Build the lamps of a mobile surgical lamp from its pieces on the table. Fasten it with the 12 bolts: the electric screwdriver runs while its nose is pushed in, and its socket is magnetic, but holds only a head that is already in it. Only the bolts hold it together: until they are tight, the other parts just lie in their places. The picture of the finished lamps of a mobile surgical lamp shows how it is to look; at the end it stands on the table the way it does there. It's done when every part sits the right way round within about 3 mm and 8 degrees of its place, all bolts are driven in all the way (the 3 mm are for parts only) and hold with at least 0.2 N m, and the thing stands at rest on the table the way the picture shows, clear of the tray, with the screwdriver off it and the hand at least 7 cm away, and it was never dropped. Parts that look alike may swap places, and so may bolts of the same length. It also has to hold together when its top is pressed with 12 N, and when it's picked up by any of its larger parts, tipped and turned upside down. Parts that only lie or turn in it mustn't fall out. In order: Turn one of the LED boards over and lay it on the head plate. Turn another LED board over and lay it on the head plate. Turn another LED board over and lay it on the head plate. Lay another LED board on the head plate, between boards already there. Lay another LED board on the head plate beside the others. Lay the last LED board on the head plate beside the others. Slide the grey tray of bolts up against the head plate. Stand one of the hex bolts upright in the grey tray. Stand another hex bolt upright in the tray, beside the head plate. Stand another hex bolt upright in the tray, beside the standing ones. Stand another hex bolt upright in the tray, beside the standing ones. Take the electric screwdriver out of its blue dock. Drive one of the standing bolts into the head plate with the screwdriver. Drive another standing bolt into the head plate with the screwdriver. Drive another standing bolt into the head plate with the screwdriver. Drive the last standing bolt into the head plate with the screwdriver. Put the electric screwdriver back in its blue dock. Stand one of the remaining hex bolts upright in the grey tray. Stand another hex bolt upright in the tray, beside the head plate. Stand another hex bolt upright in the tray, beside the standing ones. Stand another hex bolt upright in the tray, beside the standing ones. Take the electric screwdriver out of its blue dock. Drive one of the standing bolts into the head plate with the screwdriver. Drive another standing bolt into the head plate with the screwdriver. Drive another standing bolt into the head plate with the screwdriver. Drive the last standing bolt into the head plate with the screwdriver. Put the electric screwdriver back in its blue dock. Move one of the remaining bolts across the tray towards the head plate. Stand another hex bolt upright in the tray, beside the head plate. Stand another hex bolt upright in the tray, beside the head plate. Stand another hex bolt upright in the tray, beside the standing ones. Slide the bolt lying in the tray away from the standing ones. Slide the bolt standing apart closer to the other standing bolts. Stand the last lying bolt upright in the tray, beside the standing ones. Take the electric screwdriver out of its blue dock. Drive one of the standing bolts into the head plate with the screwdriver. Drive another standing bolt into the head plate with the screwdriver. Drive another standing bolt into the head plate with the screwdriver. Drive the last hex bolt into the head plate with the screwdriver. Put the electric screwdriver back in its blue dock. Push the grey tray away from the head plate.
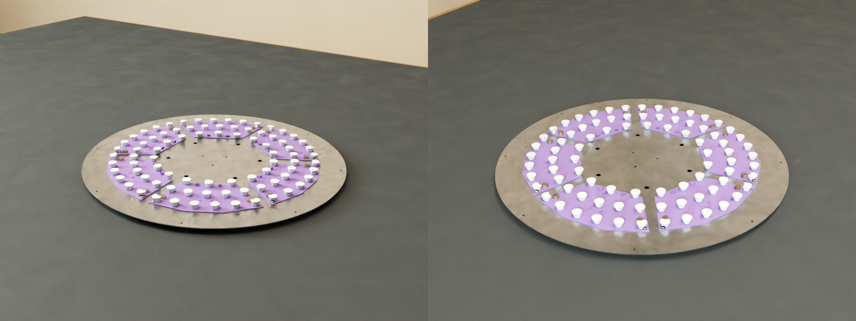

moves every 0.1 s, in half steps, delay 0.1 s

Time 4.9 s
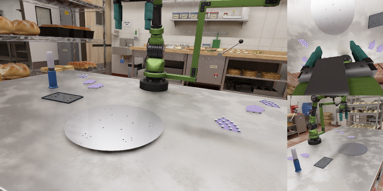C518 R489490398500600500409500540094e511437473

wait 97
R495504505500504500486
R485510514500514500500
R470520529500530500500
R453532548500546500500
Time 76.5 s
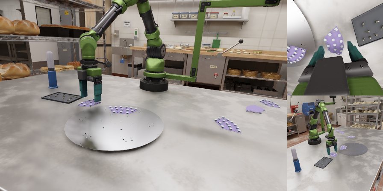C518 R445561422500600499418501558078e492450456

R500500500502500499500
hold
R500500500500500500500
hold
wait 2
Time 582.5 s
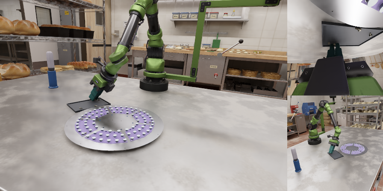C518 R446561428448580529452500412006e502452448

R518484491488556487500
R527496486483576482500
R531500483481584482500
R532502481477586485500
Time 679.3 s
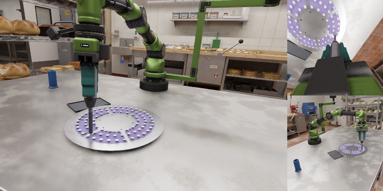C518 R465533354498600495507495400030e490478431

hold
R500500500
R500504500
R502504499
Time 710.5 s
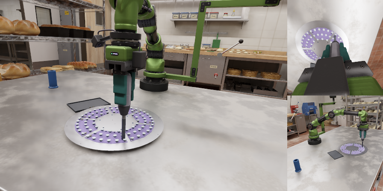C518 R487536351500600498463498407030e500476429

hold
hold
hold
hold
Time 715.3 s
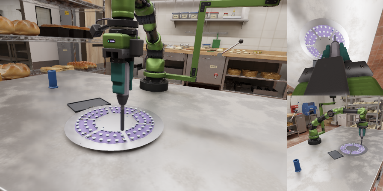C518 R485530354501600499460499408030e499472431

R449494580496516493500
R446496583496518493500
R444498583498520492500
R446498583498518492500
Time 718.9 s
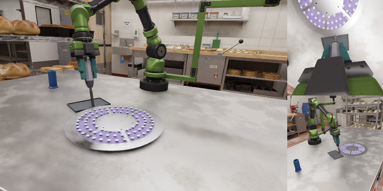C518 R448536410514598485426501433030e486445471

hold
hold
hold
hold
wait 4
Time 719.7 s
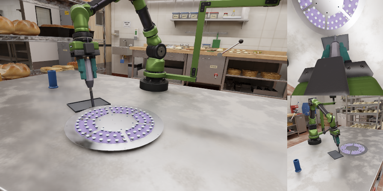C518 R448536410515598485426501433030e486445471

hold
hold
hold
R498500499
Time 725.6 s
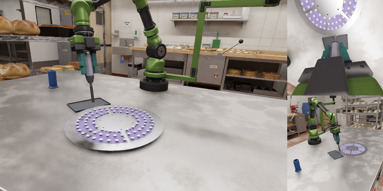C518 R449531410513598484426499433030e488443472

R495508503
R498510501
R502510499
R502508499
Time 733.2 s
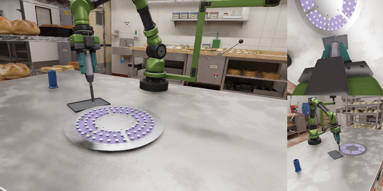C518 R450530408514598485425500434030e488443471

R557496458505532503500
R570496446507538504500
R575496440507542504500
R580496441507544502500
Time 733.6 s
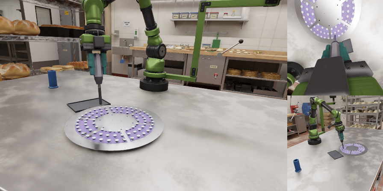C518 R461530400508599487412500452030e494442468

R581496445509544502500
R583496447509544502500
R584496449506544500500
R584496449506544500500
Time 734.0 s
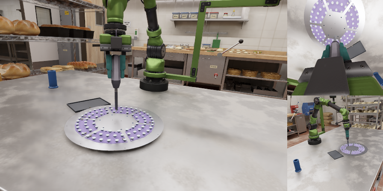C518 R479529387502600492402501483030e501444461

R583492447508544500500
R579494448508542498500
R572496454508540498500
R557506464506530498500
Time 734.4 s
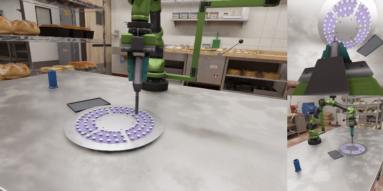C518 R499528375501600499402501519030e510450448

R534516479502516499500
R514518490499508498500
hold
hold
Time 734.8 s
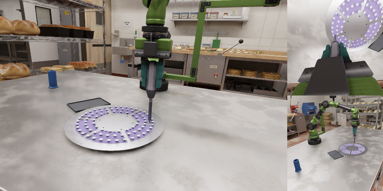C518 R505531371501600501405501530030e511453445

hold
hold
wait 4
R500500500501500502500
hold
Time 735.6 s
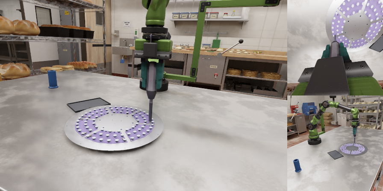C518 R505531371501600501405501530030e511453445

hold
R501502502
R499508502
R498508501
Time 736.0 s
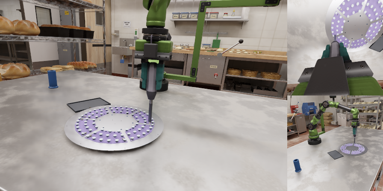C518 R505532371501600501405500530030e512453445

R500506500
R500506500
R500506500
R500504500
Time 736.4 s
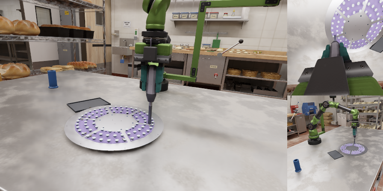C518 R505534371501600501405500530030e511453445

hold
R500502500
R500504500
R500498500
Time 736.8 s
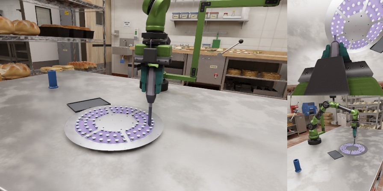C518 R505534371501600501405500530030e511453444

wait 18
R499500498
R501500496
R501500496
R502500499
hold
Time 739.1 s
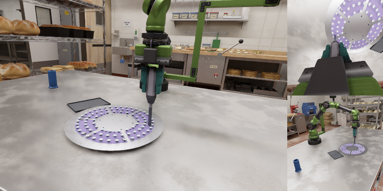C518 R505535370501600501405500530030e511454444

R501500502
hold
R498500501
R498500499
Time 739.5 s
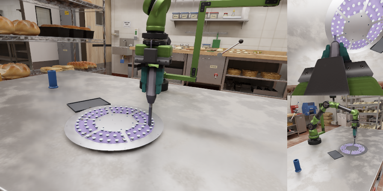C518 R505535371500600501405500530030e512453444

R497500497
R499500496
R501502496
R501502498
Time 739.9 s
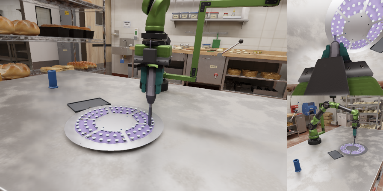C518 R505535370501600502405500531030e511454443

R502500499
R501500502
hold
hold
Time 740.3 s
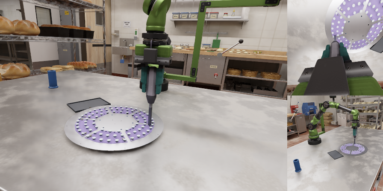C518 R505535371501600501405500530030e511454444

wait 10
R500504500
R500506500
R500508500
R500510500
R500510500
hold
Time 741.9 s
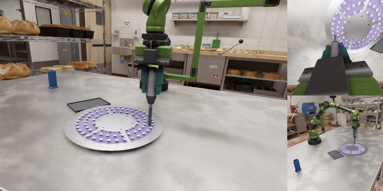C518 R505535371501600501405500530030e511454444

R499508498
hold
hold
hold
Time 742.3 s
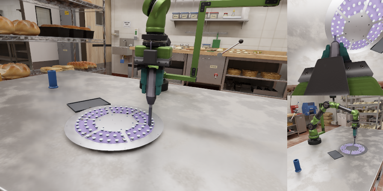C518 R505535370501600501405500531030e511454443

hold
hold
hold
hold
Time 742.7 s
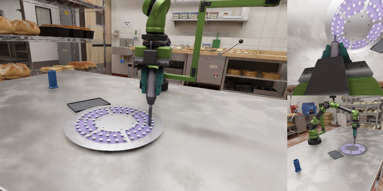C518 R505536370501600501405500530030e511454443

hold
R500508500
hold
hold
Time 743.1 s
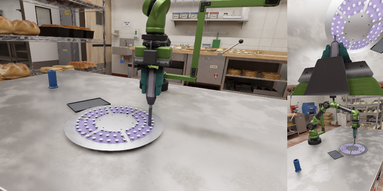C518 R505536370501600501405500530030e511454443

hold
R499508498
hold
R500508500
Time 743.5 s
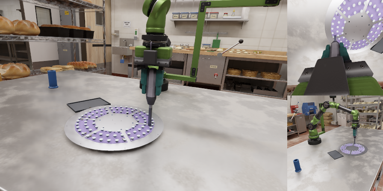C518 R505536370501600501405500530030e511454443

hold
hold
hold
hold
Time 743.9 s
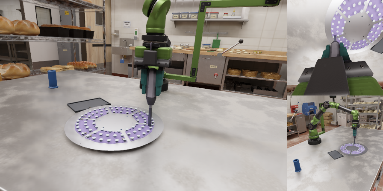C518 R505536370501600501405500530030e511454443

hold
R502508499
hold
hold
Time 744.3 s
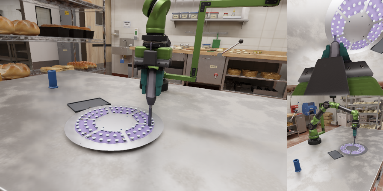C518 R505536370501600501405500530030e511454443

R500508500
hold
hold
R500508500
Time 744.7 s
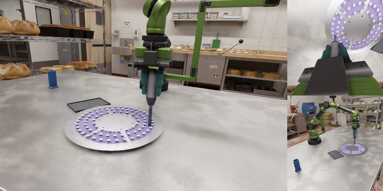C518 R506536370500600501405500530030e511454443

hold
hold
hold
hold
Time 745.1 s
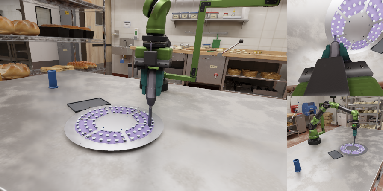C518 R505536371501600501405500530030e511454443

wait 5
R500506500
R500484500
R501458502
R501460502
R500478500
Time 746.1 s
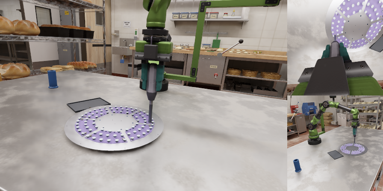C518 R506531371501600500405500530030e512453445

hold
hold
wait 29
R496498501500498500500
R484498509498492501500
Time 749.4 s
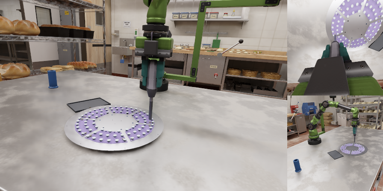C518 R505530371501600501405500530030e512452445

R466498520496482501500
R445498533494470500500
R427498544494462500500
R416498551492456502500
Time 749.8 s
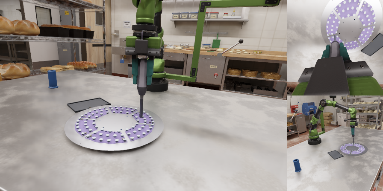C518 R494530377501600496400501510030e507448452

R415498552492454502500
R415498552492454500500
R418498551491454498500
R416498551493454498500
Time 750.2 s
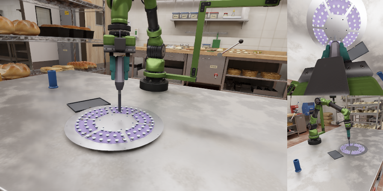C518 R478530387503600491402501480030e501444460

R416500551493454498500
R417500553493452498500
R417498553493452496500
R422500550493456496500
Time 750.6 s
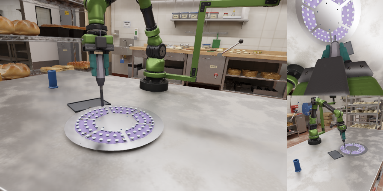C518 R460530399509599487415500447030e494443467

R433506543493460496500
R457516526495472497500
R480524512499488498500
R494516502500496500500
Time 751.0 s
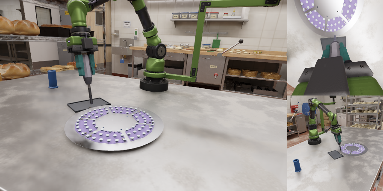C518 R448532406515598485431500428030e485445470

hold
hold
hold
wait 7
R496500501
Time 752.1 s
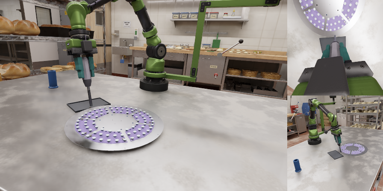C518 R447534406515598485431500427030e484446470

R493500504
R491502506
R493502504
R496504501
